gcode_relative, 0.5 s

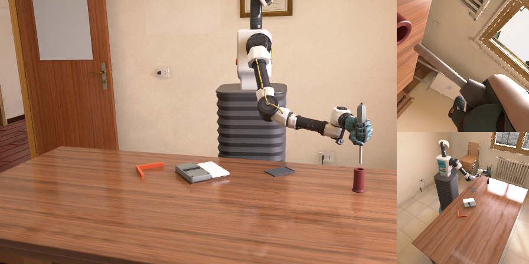R 400 -684 221, -33 -94 -7, 94 -32 -12, 0, tips 35 63 103, 20 37 68, 6 36 68, -9 33 64, -21 31 62. Base. Camera 122 -2250 653, -19 95 -25, 98 19 -4

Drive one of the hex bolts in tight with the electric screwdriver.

G91 G1 X-8.0 Y12.4 Z-1.8 A0.5 B-0.2 C-0.5 S0.0
M100 (middle) -1.0 0.4 0.0
M100 (ring) 0.4 0.7 1.6
M100 (little) -1.4 -1.0 -0.3
